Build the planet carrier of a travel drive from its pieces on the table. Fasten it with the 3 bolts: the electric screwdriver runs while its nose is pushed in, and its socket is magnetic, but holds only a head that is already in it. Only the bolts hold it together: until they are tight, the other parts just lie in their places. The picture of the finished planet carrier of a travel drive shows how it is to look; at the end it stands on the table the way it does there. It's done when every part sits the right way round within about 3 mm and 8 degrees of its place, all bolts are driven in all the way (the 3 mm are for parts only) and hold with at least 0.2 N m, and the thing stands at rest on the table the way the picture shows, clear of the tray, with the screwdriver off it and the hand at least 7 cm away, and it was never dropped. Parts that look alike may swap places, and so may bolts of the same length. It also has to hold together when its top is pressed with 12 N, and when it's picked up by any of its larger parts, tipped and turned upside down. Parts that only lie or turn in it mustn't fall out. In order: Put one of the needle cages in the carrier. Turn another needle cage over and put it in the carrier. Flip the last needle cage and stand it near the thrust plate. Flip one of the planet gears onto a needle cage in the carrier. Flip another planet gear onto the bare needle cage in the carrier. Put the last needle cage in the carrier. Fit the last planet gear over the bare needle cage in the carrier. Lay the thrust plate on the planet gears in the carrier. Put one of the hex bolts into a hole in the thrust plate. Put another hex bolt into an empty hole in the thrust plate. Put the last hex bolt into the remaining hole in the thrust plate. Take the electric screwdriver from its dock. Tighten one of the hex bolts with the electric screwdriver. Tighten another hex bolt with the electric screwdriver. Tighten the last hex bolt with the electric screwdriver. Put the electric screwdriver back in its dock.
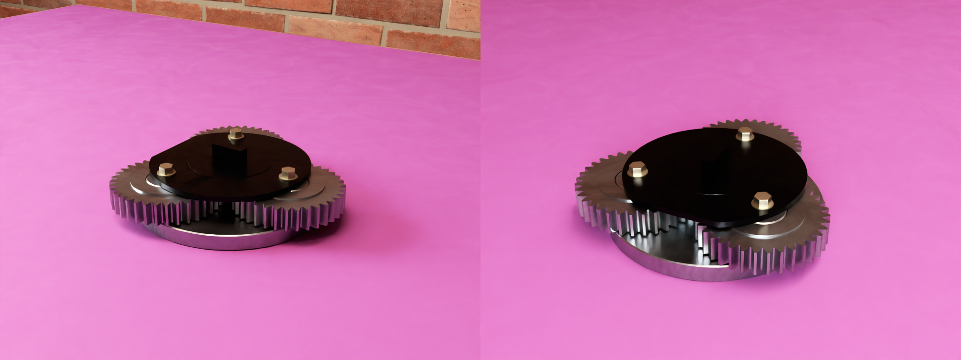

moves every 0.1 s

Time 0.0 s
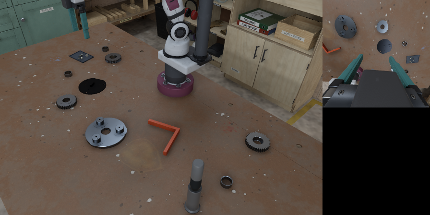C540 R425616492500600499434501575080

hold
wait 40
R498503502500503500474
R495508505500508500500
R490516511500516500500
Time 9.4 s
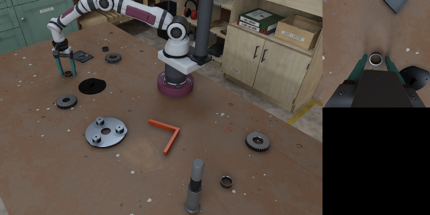C540 R387690536500600500600500493054

hold
R500500500500500500460
R500500500500500500460
R500500500500500500460
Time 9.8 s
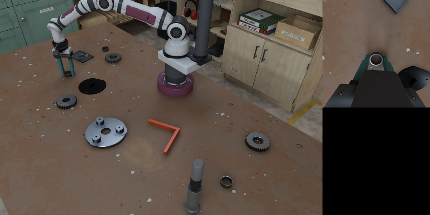C540 R387691536500600500600500493038

R500500500500500500462
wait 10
R500499500
R500496500
R501493500
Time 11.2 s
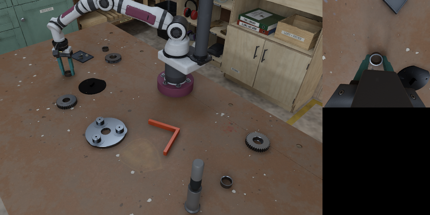C540 R387689536500600500600500493037

R504489495500499500500
R508485488500498500500
R515485475500496500500
R522488464500494499500
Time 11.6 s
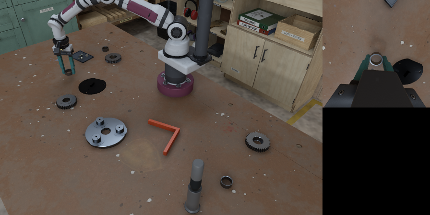C540 R391684529499600501600501497037

R527492458499493499500
R530494455499492499500
R531496453499492499500
R531496453500492499500
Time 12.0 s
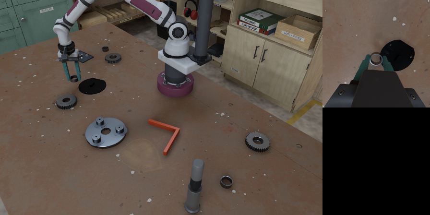C540 R402682511499600501600501508037

R530496453499492499500
R530495453499492498500
R529495452499492498500
R529496451499492499500
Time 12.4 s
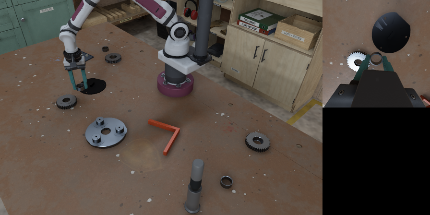C540 R414680491499600501598501519037

R529496451499492499500
R530497452499492499500
R530497452499492499500
R530497451499492499500
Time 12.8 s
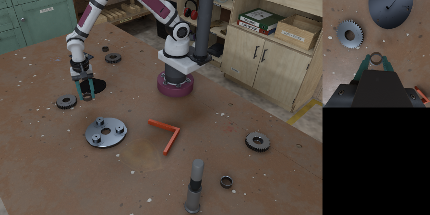C540 R426678472499600501595501530037

R530497451499492499500
R530497453499492499500
R528498456499492499500
R525501461499493499500
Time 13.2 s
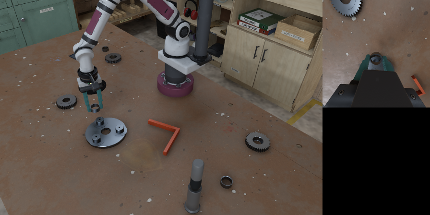C540 R437677453499600501591500541037

R518504471499495499500
R511505482
R505504491
R501504497
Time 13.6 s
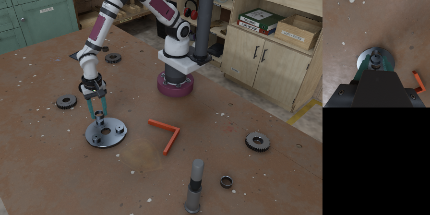C540 R441679447500600500590500543037

hold
hold
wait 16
R500502499
R500504499
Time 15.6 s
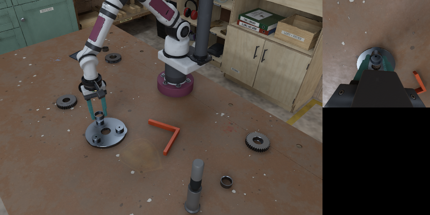C540 R441680447500600500590500544037

R500505499
R500505500
R500505500
R500506500
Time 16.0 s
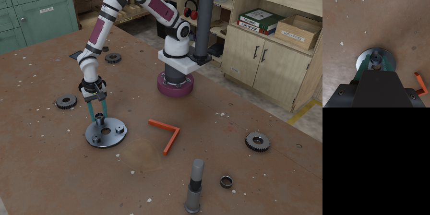C540 R441682446500600500590500543037

R500506500
R500505500
R501505500
R501506500
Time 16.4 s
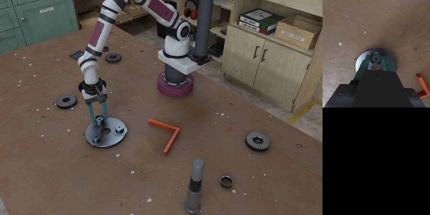C540 R441684446500600500590500543037

R501507500
R501506500
R501505500
R500504500
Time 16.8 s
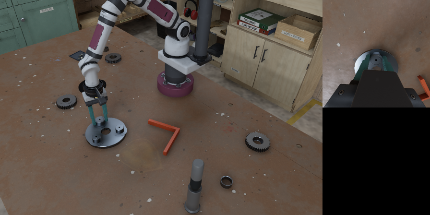C540 R441687446500600500590500544037

hold
hold
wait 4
R501502500500499500515
R501502500500499500510
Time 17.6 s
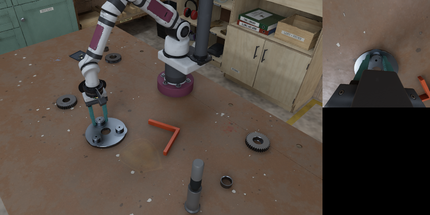C540 R441687446500600500590500544037

R501502500500500500500
hold
R500500500
R500497500
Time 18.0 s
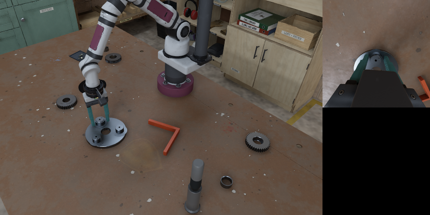C540 R441687446500600500590500544047

R500492500
R500484500
R500480501
R500481501
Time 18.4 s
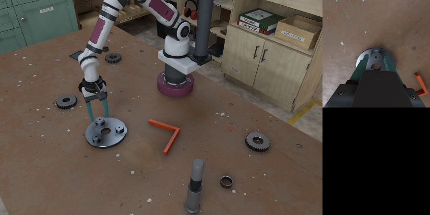C540 R441682446499600500590501544047

R500486500
R499493500
hold
R500500500
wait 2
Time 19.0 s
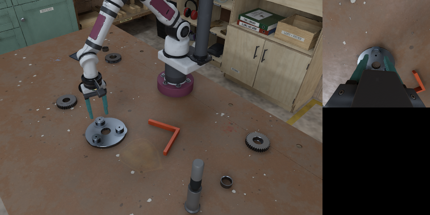C540 R441678447500600500590500544047

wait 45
R500500500500500500507
R503500498500497500500
R507499496500492500500
R516499490500483500500
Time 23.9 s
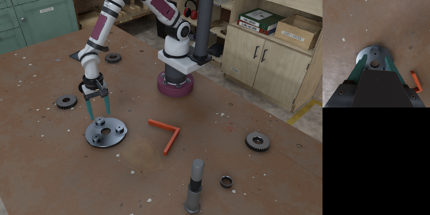C540 R443678445499600500586500551054

R526500484500474500500
R535501478500465500500
R541501475500460499500
R543500473500457499500
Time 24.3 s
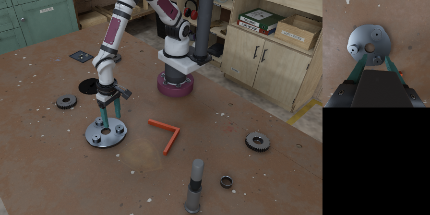C540 R455678437499600500557500582054

R543500473500456499500
R544500474500455499500
R545500475500455499500
R545501474500455498500
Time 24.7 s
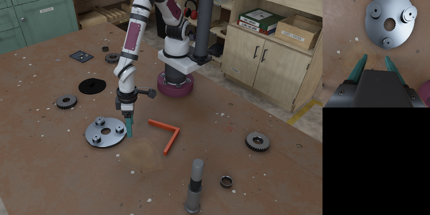C540 R475678424498600500490499599054

R545502472500456498500
R546502471499456498500
R546501472499456499500
R546501474500455499500
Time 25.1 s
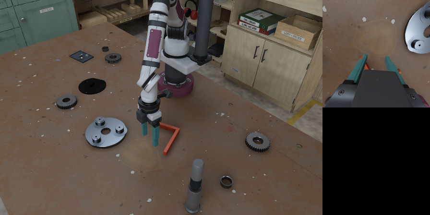C540 R493679413499600500433499574054

R546501474500455499500
R545501474500456498500
R544500473499456498500
R544500473499456499500
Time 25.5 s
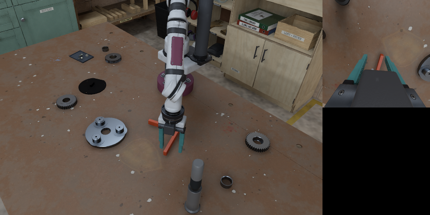C540 R512679402500600501402500521054

R545500473499455499500
R545500475500455499500
R544500476500455499500
R544500475499456499500
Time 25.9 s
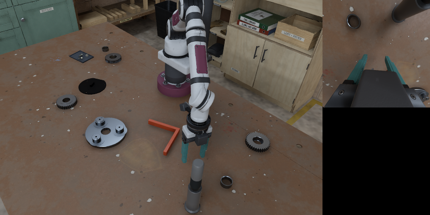C540 R530679391499600501409500458054

R546500473499456499500
R545501474499457499500
R541503476500458499500
R534504479500464499500
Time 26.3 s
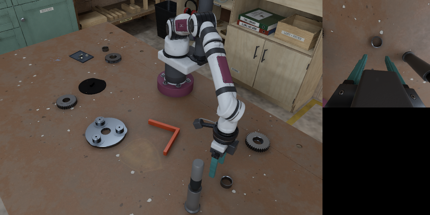C540 R546679383499600501443500418054

R527504483499473498500
R517504489499484498500
R508504494499492499500
hold
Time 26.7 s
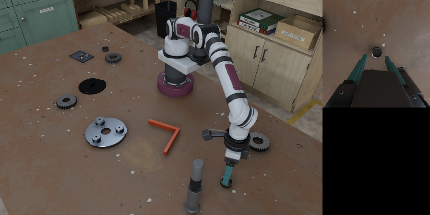C540 R554681378500600501468501405054

R500501498
hold
hold
R500500500
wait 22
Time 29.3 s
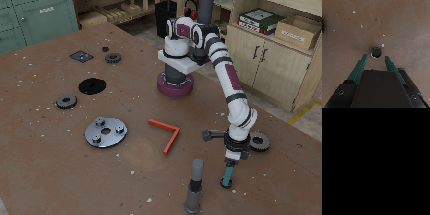C540 R554681377500600500467500405054

R500501500499500497500
R500501499497500493500
R501502499495500485500
R503503500493500478500
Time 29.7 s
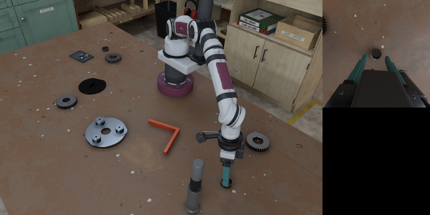C540 R554682377511599497468500405054

R503503500491500472500
R502502499490500470500
R501503498490500470500
R501505499491500472500
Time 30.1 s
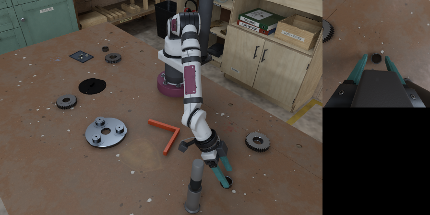C540 R555683377552584483468500405054

R501507499492500478500
R501508499494500485500
R501509499497500492500
R501509500499500496500
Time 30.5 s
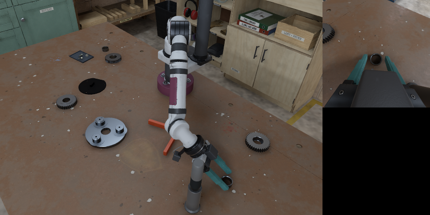C540 R555687377566571477468500405054

R501508500
R501505500500500500460
R500502500500500500460
R500501500500500500460
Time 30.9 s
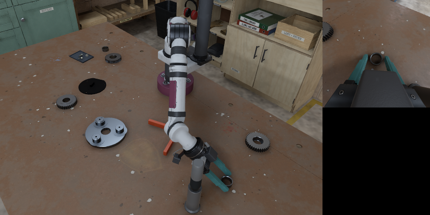C540 R555688377567571477468500405051

R500500500500500500460
R500500500500500500462
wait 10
R500499500
R500496500
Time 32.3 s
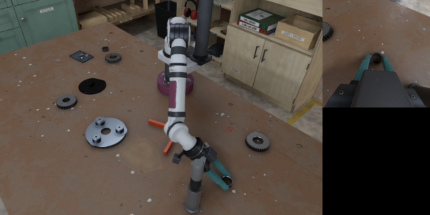C540 R555688377567571477468500405037

R497492501500500502500
R490487502501500505500
R480485504504500510500
R467488509507500517500
